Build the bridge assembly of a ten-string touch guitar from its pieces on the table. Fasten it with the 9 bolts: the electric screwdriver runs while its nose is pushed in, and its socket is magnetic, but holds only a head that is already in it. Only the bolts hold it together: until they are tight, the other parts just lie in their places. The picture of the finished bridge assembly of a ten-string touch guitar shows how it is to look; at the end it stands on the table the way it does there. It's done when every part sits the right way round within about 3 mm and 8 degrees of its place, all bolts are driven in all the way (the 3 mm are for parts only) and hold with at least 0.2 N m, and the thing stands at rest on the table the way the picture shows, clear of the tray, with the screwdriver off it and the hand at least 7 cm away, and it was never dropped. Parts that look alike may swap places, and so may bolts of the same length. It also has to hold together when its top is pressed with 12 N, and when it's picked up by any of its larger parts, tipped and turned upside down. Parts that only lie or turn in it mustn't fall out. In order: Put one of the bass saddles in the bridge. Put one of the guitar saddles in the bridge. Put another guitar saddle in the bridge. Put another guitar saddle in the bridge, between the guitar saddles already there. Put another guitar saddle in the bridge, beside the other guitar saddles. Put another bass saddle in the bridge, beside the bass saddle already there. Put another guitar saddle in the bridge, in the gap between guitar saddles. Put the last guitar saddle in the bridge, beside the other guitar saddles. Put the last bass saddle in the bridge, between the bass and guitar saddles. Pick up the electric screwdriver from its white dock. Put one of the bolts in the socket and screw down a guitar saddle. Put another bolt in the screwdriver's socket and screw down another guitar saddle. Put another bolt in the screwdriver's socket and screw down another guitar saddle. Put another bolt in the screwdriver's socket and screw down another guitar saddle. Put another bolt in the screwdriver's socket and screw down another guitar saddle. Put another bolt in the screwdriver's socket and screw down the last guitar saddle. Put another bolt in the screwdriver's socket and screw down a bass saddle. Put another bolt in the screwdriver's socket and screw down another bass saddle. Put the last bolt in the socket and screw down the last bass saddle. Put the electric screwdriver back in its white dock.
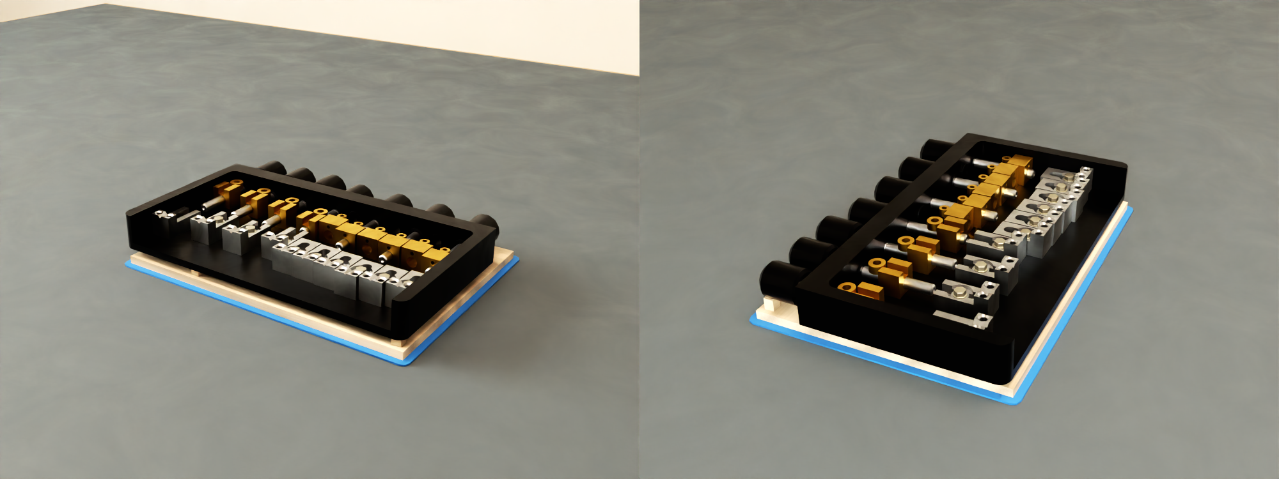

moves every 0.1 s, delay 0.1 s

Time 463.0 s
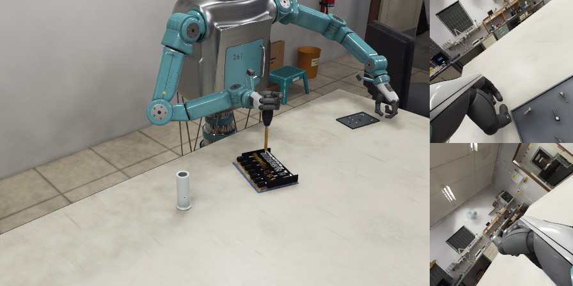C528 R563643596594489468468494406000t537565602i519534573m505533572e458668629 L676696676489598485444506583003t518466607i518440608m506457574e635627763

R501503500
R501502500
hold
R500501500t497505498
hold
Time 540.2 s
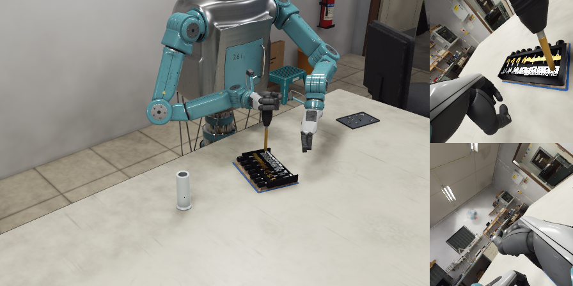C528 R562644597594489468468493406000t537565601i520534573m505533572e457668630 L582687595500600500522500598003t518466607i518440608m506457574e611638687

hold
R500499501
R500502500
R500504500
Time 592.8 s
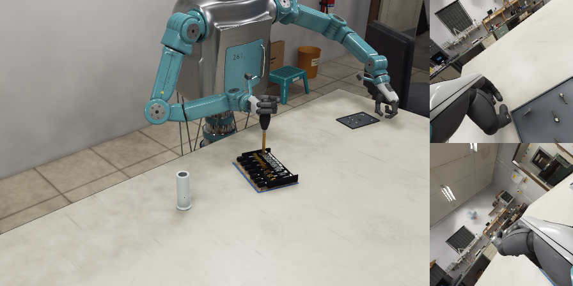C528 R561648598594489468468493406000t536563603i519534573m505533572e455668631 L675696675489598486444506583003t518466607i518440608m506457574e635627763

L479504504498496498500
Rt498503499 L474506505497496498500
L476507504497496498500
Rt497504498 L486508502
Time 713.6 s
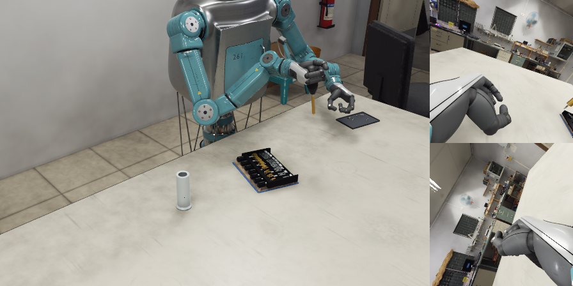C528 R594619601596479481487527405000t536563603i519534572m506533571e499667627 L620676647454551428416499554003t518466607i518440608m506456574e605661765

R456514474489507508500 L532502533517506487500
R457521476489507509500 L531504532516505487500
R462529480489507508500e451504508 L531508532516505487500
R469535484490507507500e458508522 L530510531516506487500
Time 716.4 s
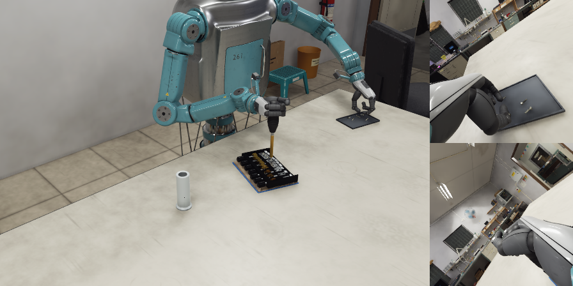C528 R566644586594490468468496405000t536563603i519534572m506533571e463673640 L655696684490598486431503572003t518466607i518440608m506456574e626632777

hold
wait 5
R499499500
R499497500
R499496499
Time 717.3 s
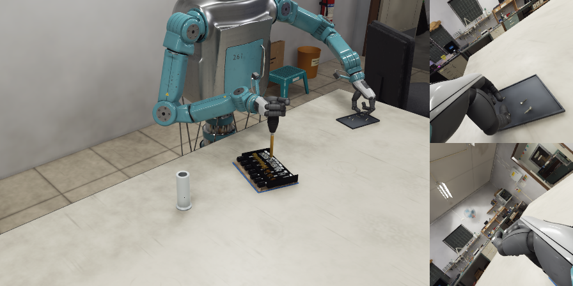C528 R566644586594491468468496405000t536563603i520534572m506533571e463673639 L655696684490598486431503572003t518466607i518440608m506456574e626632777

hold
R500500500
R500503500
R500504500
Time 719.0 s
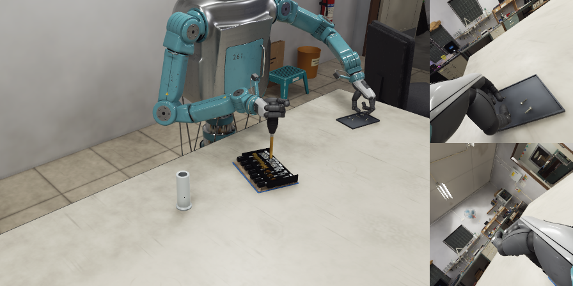C528 R566645586594490468468496405000t536563603i519534572m506533571e463673642 L655696684490598486431503572003t518466607i518440608m506456574e625632777

R499500503e501502509
R499499503
hold
R500501501m500511486
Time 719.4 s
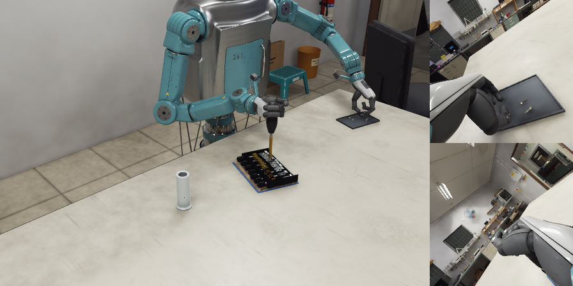C528 R565645587594490468468496405000t536563603i519534572m505534571e463674645 L655696684490598486431503572003t518466607i518440608m506456574e625632777

R500503500
R500503500
R500502500
hold
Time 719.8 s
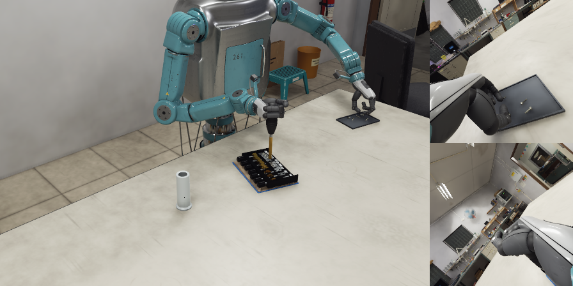C528 R565646587594490468468496405000t536563603i519534572m505534571e463674646 L655696684490598486431503572003t518466607i518440608m506456574e625632777

hold
hold
hold
hold
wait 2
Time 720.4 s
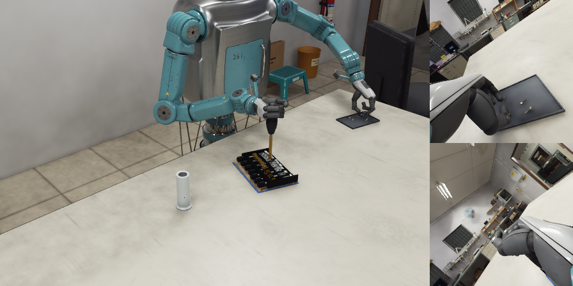C528 R565646587594491468468496405000t536563603i520534572m505534571e463674646 L655696684490598486431503572003t518466607i518440608m506456574e625632777

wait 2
R499499500
R499498500
R499497500
hold
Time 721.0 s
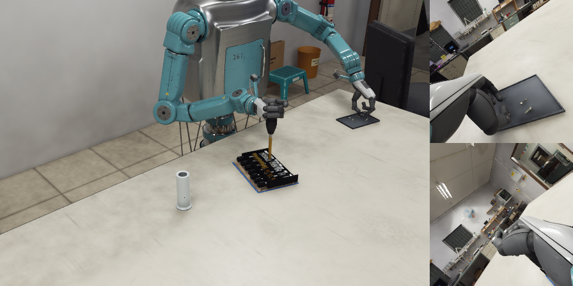C528 R565646587594491468468496405000t536563603i519534572m505534571e463674646 L655696684490598486431503572003t518466607i518440608m506456574e625632777

R500499501
R500502500
hold
hold
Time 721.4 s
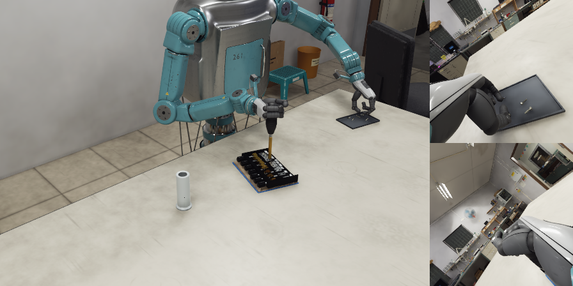C528 R565646587594490468468496405000t536563603i520534572m505534571e463674646 L655696684490598486431503572003t518466607i518440608m506456574e625632777

hold
hold
Rm500510485
hold
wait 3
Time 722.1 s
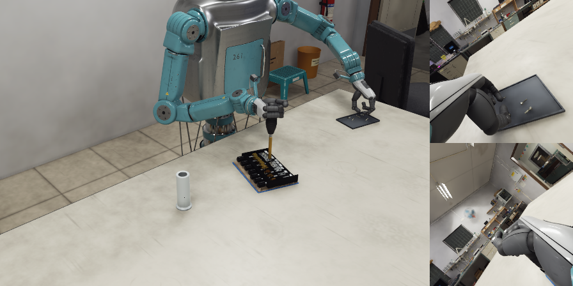C528 R565646587594490468468496405000t536563603i519534572m505533571e463674646 L655696684490598486431503572003t518466607i518440608m506456574e625632777

hold
R500499500
R500498500
hold
Rm501511486
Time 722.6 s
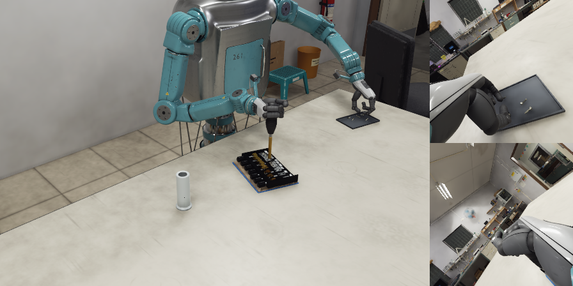C528 R565646587594490468468496405000t536563603i519534572m505533571e463674646 L655696684490598486431503572003t518466607i518440608m506456574e625632777

R500501500
R500502500
R500502500
hold
Rm500511486
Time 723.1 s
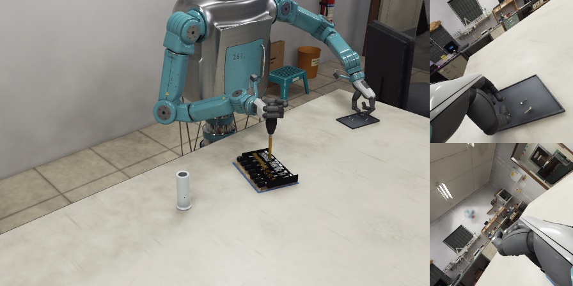C528 R565646587594490468468496405000t536563603i520534572m506533571e463674646 L655696684490598486431503572003t518466607i518440608m506456574e625632777

hold
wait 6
R500499500
R500498499
hold
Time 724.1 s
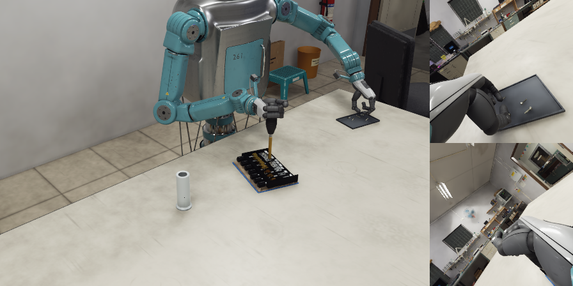C528 R565646587594491468468496405000t536563603i520534572m506533571e463674646 L655696684490598486431503572003t518466607i518440608m506456574e625632777

Rm500511486
R499500500
R499502500
hold
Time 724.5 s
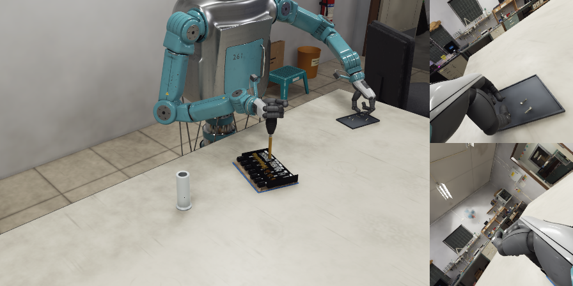C528 R565646586594490468468496405000t536563603i520534572m505533571e463674646 L655696684490598486431503572003t518466607i518440608m506456574e625632777

hold
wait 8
R500502500
R500503500
R501504500
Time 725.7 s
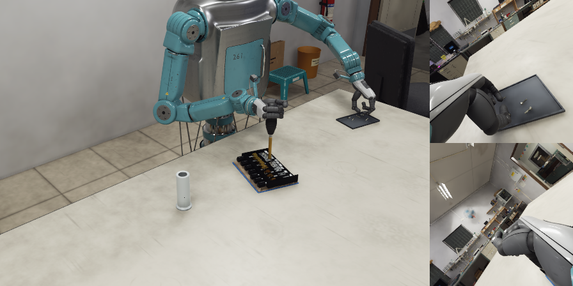C528 R565646587594490468468496405000t536563603i520534572m506533571e463674646 L655696684490598486431503572003t518466607i518440608m506456574e625632777

R501505500
Re502502507
hold
hold
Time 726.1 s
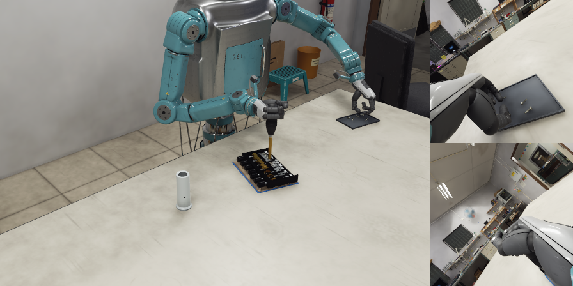C528 R565647587594491468468496405000t536563603i520534572m506533571e464674647 L655696684490598486431503572003t518466607i518440608m506456574e625632777

hold
L500500500
hold
R500500500
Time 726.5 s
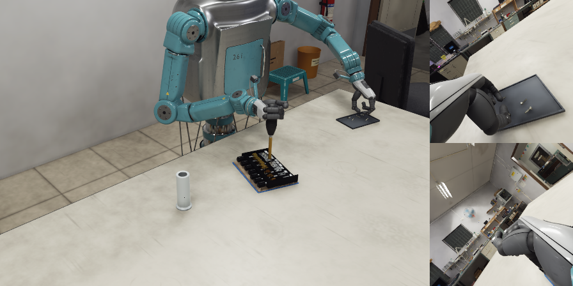C528 R565647587594491468468496405000t536563603i520534572m506533571e464674648 L655696684490598486431503572003t518466607i518440608m506456574e626632777

R499498500e502501507
hold
hold
R500500500
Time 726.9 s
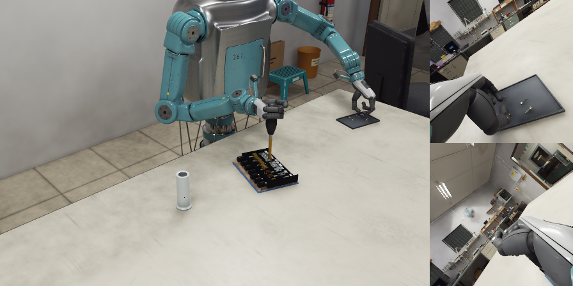C528 R565647587594491468468496405000t536563603i520534572m506533571e464675649 L655696684490598486431503572003t518466607i518440608m506456574e626632777

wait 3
R501501500
R501503500
R501505500
R500505499
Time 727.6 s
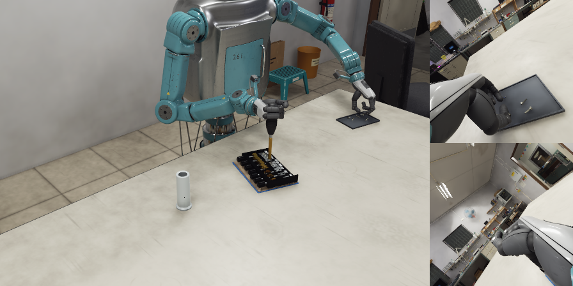C528 R565647587594491468468496405000t536563603i520534572m506533571e465675649 L655696684490598486431503572003t518466607i518440608m506456574e625632777

R500505499500500500500
Rm499511487
hold
hold
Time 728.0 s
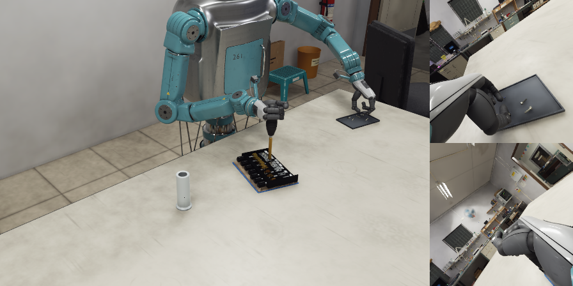C528 R565648587594491468468496405000t536563603i520534572m505533571e465675650 L655696685490598486431503572003t518466607i518440608m506456574e625632777

hold
Rm500511486
hold
R500504500
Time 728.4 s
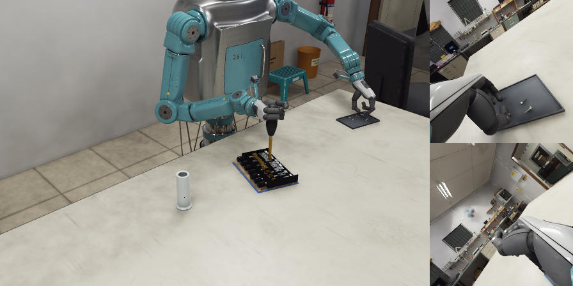C528 R565648587594491468468496405000t536563603i520534572m505534571e465675650 L655696685490598486431503572003t518466607i518440608m506456574e625632777

hold
hold
hold
hold
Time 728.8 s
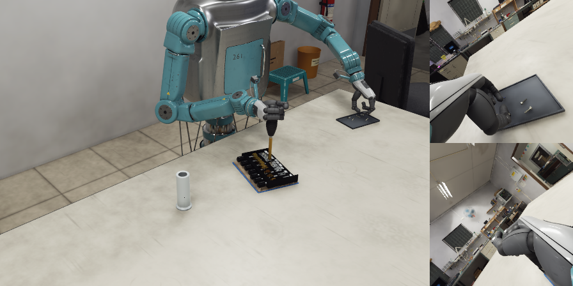C528 R565648587594492468468496405000t536563603i520534572m505534571e465675650 L655696685490598486431503572003t518466607i518440608m506456574e625632777

hold
R499504499i502510485
hold
Rm501511486
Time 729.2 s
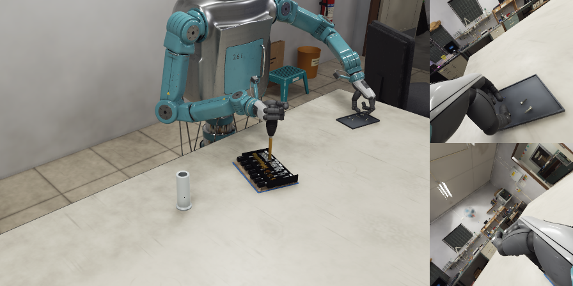C528 R565648587594492468468496405000t536563603i520534572m505534571e465675650 L655696685490598486431503572003t518466607i518440608m506456574e625632777

hold
hold
hold
R500504500
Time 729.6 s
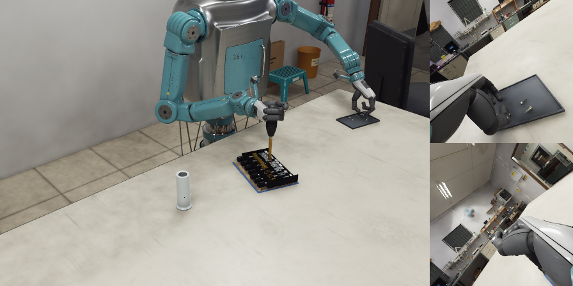C528 R565648587594492468468496405000t536563603i520535572m506534572e464675650 L655696685490598486431503572003t518466607i518440608m506456574e625632777

hold
hold
Rm500510486
R500503499
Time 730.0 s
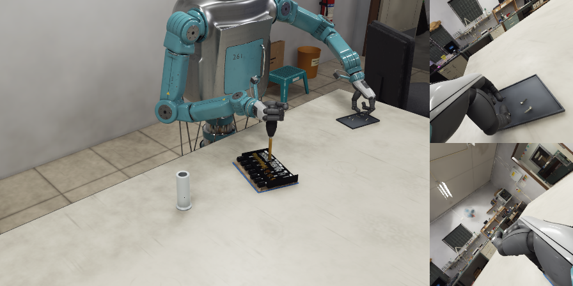C528 R565649587594492468468496405000t536563603i520535572m506534572e464675650 L655696685490598486431503572003t518466607i518440608m506456574e625632777

hold
Rm499510485
Ri502510484
hold
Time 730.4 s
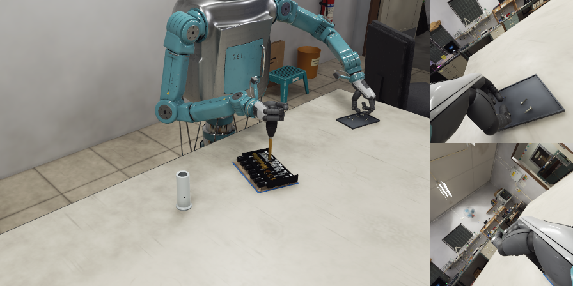C528 R565649587594492468468496405000t536563603i520535572m506533571e464675650 L655696685490598486431503572003t518466607i518440608m506456574e625632777

R499501500
R499498499
R499497500m500511486
hold
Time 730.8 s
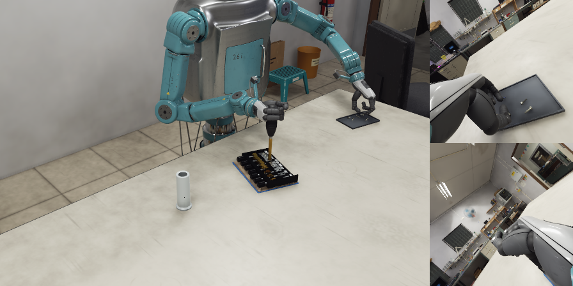C528 R565648587595491468468496405000t536563603i519534572m505533571e464675650 L655696684490598486431503572003t518466607i518440608m506456574e625632777

hold
hold
hold
Ri502510485
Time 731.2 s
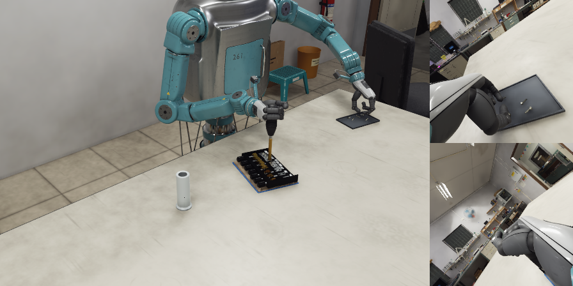C528 R565648587594491468468496405000t536563603i519534572m505533571e465675650 L655696684490598486431503572003t518466607i518440608m506456574e626632777

hold
Rm500511487
hold
hold
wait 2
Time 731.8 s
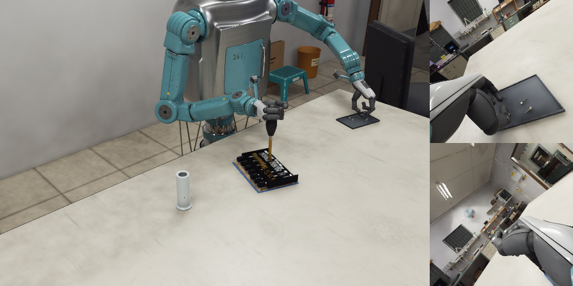C528 R565648587594491468468496405000t536563603i519534572m505533571e465675650 L655696684490598486431503572003t518466607i518440608m506456574e625632777

Rm501511486
hold
hold
hold
hold
hold
hold
hold
Rm500511486
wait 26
L497501500
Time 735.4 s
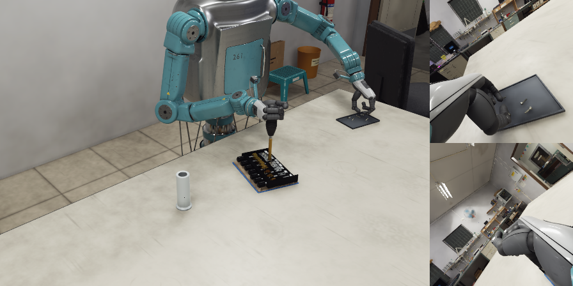C528 R565648587594491468468496405000t536563603i519534572m506533571e465675650 L655696684490598486431503572003t518466607i518440608m506456574e625632777

L487502499499499498500
L477503499497498497500
L473505499496497496500
Rm499511486 L476507499496498497500
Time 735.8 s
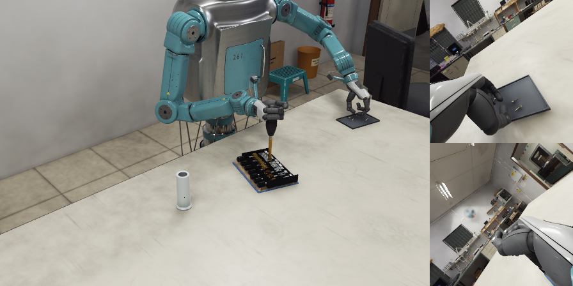C528 R565648587594491468468496405000t536563603i519534572m506533571e465675650 L649697684493598483430507571003t518466607i518440608m506456574e623633779

L487508499498499498500
L496507499
Rm500511486 L500507499
Ri503510485 L500506500
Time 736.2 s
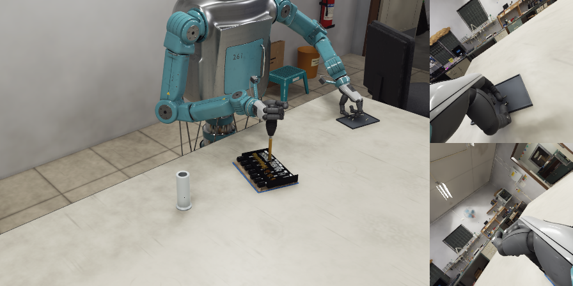C528 R565648587594491468468496405000t536563603i519534572m505533571e465675650 L644700684496598480429511569003t518466606i518440608m506456574e619638780

L500507500
L499507501
L497507503502500502500e502498499
L496507504503500503500
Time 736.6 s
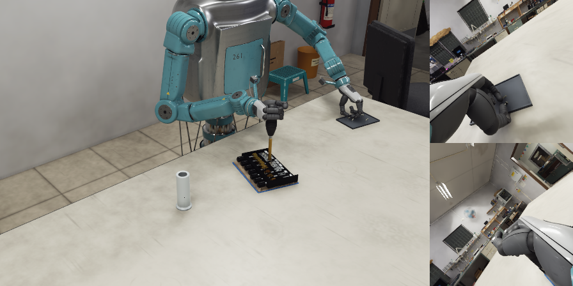C528 R565648587594490468468496405000t536563603i520534572m505533571e465675650 L644700683496598480429511569001t518465605i518441607m506456574e618639780

Rm501511486 L496505504503501503500
Ri502510485 L495504505503501503500
L495504505t500503502i501503499m500500499
R500500500 L494503505t500501501i501505497m500500497
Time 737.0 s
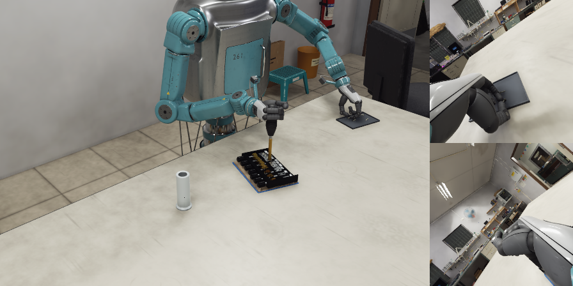C528 R565648587594491468468496405000t536563603i520534572m506533571e464675650 L643701685492598484429506570000t518460603i518440608m506456574e620637780

L495504504t500499500i501508496
L497504503t499507504i500499501m499500500
L498504502m500500502
L499505502t498510506
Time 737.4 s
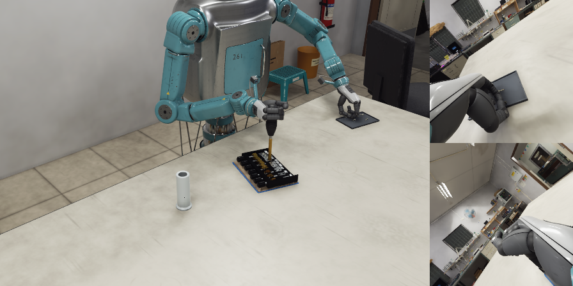C528 R565648587594491468468496405000t536563603i520534572m506533571e464675650 L642702685492598484429506570000t519457601i519444606m506456572e620637781

Rm500511486 Lt499508505i500500501
Lt499504504i500503499
Lt500501502i501505497m500500497
Lt500499502i501506497
Lt500499501i501506497m500500497
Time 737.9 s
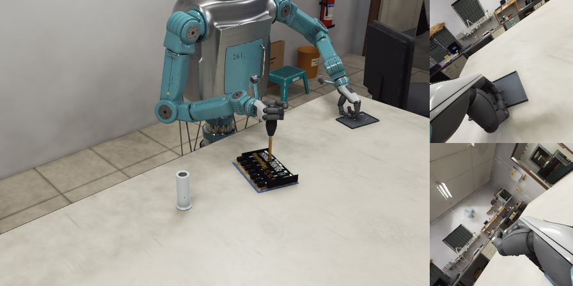C528 R565648587594491468468496405000t536563603i520534572m506533571e465675650 L642702685492598484429506570000t519457602i519444607m507456573e620637781

Lm500500497
L500500500500500500500t500499501m500500497
Lm500500497
L500501500t500498501m500500497
